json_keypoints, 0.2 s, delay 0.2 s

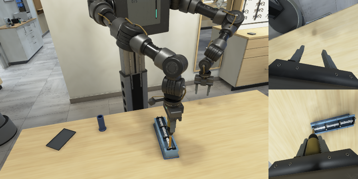R 647 -150 203, 0 0 -100, -95 31 0, 35. L 401 267 116, 0 0 -100, 73 68 0, 60. Base. Camera 1123 -507 744, -80 32 -51, 41 91 -7
{"right": {"points": [646.7, -150.5, 322.8, 672.4, -158.9, 202.8, 620.7, -141.9, 202.8]}, "left": {"points": [400.8, 267.1, 236.0, 430.6, 294.6, 116.2, 371.8, 240.0, 115.9]}, "base": [0.0, 0.0, 0.000]}

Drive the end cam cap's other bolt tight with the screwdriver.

{"right": {"points": [656.3, -125.7, 330.5, 677.3, -132.7, 210.5, 635.1, -118.9, 210.5]}, "left": {"points": [400.7, 267.3, 235.7, 430.5, 294.8, 115.8, 371.7, 240.2, 115.5]}, "base": [-0.2, 0.0, 0.000]}
